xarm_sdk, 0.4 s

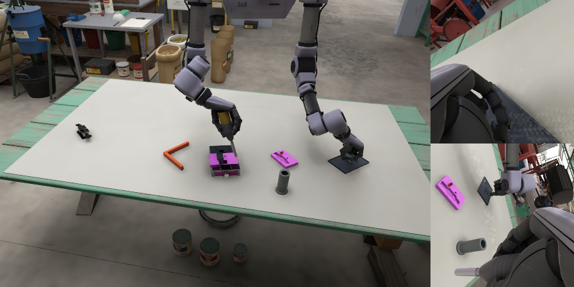R 438 -140 237, 48 22 -85, -26 96 10, 19, tips 15 29 125, 22 64 126, 5 62 125, -12 55 122, -30 57 109. L 365 375 32, 0 0 -100, 14 -99 0, 0, tips 15 -40 107, 21 -51 109, 5 -45 64, -12 -41 58, -28 -40 52. Base. Camera 1336 -259 827, -81 7 -58, 7 100 1
right.set_servo_cartesian([438.2, -140.2, 236.9, 173.2, 31.3, -168.6])
right.set_gripper_position(166)
right.move_thumb(15.5, 29.0, 124.6)
right.move_index(21.9, 63.7, 126.1)
right.move_middle(5.0, 61.9, 124.9)
right.move_ring(-11.5, 55.4, 121.8)
right.move_little(-30.1, 56.7, 109.3)
left.set_servo_cartesian([364.5, 375.3, 31.6, 179.8, -0.1, 8.0])
left.set_gripper_position(0)
left.move_thumb(15.0, -40.3, 107.1)
left.move_index(21.3, -51.4, 108.7)
left.move_middle(5.0, -44.6, 64.2)
left.move_ring(-11.6, -41.5, 57.8)
left.move_little(-27.6, -39.6, 52.2)
base.move(0.0, 0.0, 0.0)

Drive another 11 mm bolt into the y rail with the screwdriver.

right.set_servo_cartesian([438.3, -140.4, 237.9, 173.2, 31.2, -168.5])
right.set_gripper_position(38)
right.move_thumb(21.2, 68.1, 106.5)
right.move_index(19.9, 34.9, 113.2)
right.move_middle(5.0, 50.5, 119.5)
right.move_ring(-11.6, 55.4, 121.8)
right.move_little(-30.3, 56.8, 109.3)
left.set_servo_cartesian([364.2, 374.5, 34.1, 180.1, 0.3, 7.9])
left.move_thumb(15.8, -42.5, 106.2)
left.move_index(21.3, -48.7, 107.0)
left.move_middle(5.0, -44.6, 64.5)
left.move_ring(-11.4, -41.1, 58.0)
left.move_little(-27.2, -39.0, 52.6)
